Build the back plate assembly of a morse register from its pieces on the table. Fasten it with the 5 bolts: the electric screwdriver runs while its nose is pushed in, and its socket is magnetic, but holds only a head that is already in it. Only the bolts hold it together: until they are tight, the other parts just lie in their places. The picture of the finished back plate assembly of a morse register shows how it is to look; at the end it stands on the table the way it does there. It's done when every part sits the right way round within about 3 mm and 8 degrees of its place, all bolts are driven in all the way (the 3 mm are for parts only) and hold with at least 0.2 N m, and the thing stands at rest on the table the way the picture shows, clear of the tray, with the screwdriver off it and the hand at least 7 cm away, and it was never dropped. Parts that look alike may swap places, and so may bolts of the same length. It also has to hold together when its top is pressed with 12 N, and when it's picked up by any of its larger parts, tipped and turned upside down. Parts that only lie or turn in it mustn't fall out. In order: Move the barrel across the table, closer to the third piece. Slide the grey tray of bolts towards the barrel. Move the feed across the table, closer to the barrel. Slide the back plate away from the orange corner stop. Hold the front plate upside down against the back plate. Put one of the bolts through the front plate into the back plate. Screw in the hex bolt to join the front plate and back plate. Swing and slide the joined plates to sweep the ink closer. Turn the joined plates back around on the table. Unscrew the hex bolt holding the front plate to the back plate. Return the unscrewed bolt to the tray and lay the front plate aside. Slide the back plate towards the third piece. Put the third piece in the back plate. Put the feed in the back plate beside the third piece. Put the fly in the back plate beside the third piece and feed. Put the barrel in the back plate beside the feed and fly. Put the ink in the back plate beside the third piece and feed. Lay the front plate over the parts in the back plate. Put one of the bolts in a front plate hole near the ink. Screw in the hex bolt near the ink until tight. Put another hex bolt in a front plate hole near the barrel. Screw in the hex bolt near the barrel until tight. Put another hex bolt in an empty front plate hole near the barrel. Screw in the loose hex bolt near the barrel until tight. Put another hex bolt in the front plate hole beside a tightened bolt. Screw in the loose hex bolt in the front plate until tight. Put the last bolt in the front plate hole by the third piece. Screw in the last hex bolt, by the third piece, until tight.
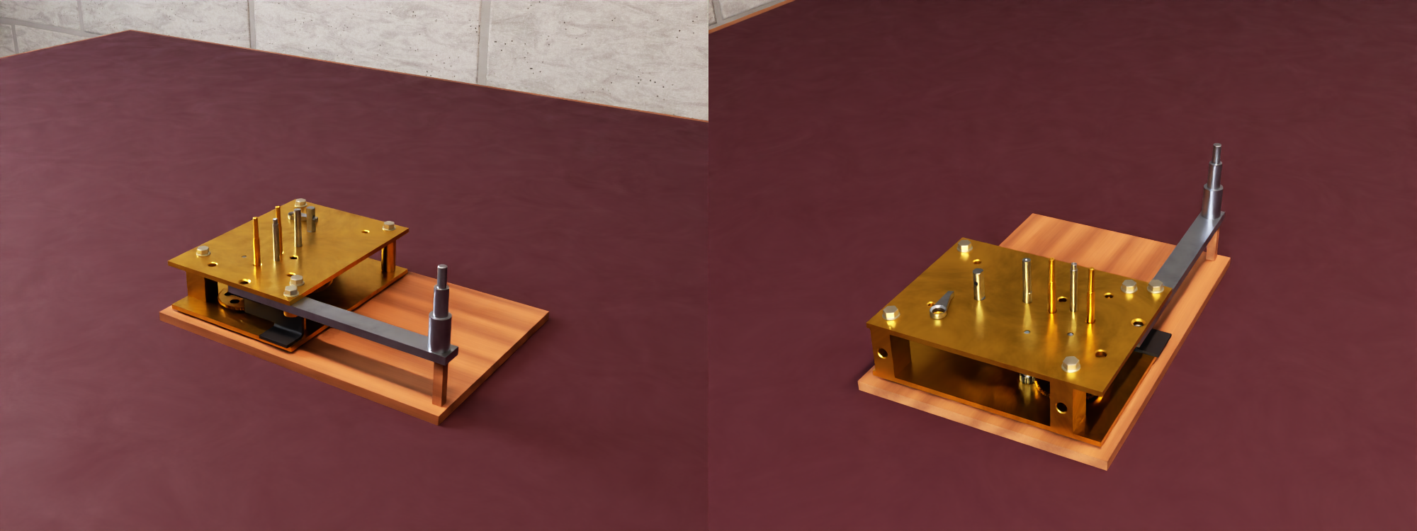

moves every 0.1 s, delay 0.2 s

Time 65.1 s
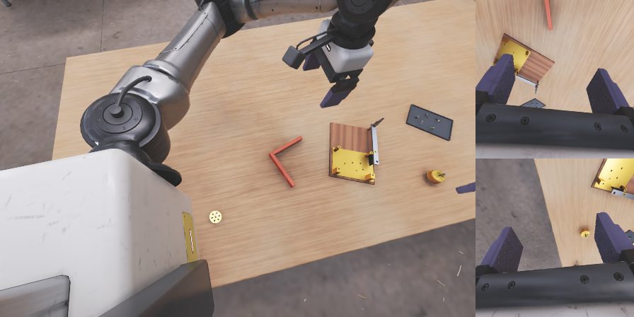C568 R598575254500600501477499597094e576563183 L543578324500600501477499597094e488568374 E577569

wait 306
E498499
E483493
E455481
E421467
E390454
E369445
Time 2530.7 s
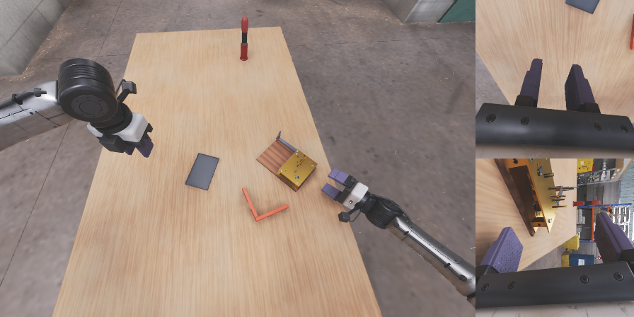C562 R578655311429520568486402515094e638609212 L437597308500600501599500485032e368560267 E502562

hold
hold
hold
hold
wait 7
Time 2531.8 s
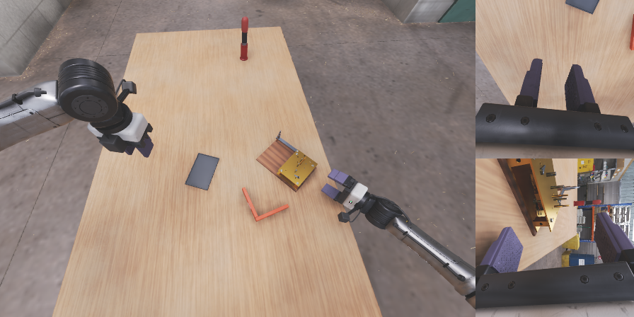C562 R579655311429521568485402515094e638610212 L437597308500600501599500485032e368560267 E502562

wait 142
R501496500
R502487499
R504477497
R506468495
R506464493
R506464493
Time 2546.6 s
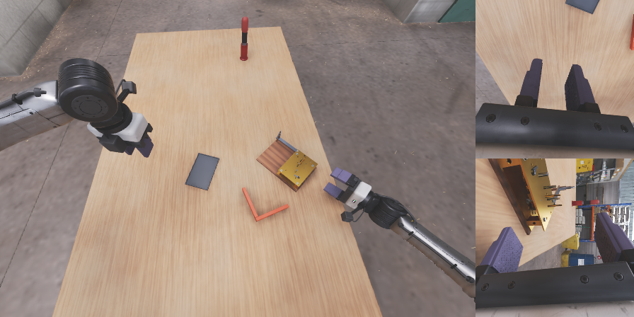C562 R579650311429521568485402515094e640606211 L437597308500600501599500485032e368560267 E502562

R505469494
R504476496
R502485497
hold
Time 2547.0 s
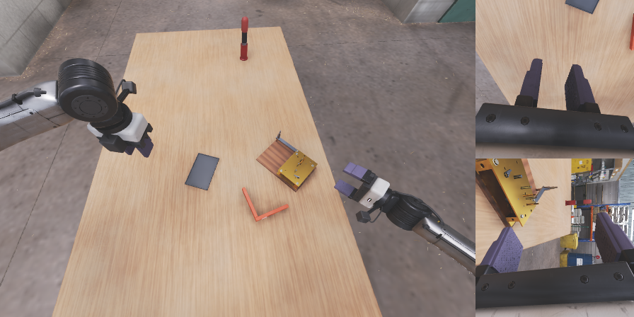C562 R582635308430521568485402515094e645593208 L437597308500600501599500485032e368560267 E502562

hold
hold
hold
hold
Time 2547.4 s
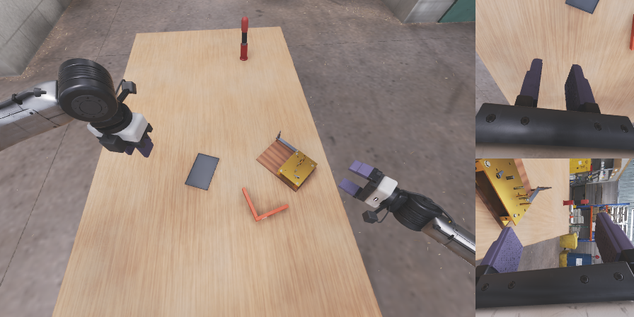C562 R583631307429521568485402515094e646590208 L437597308500600501599500485032e368560267 E502562

hold
hold
hold
hold
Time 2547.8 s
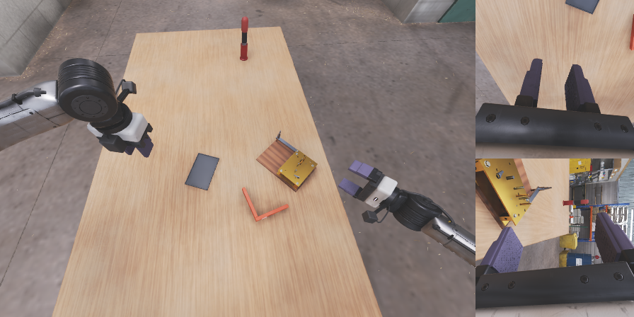C562 R583631307429521568485402515094e646590208 L437597308500600501599500485032e368560267 E502562

hold
hold
hold
hold
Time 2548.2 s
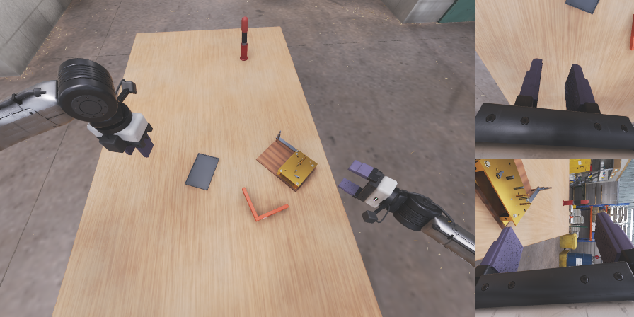C562 R583631307429521568485402515094e646590208 L437597308500600501599500485032e368560267 E502562

done
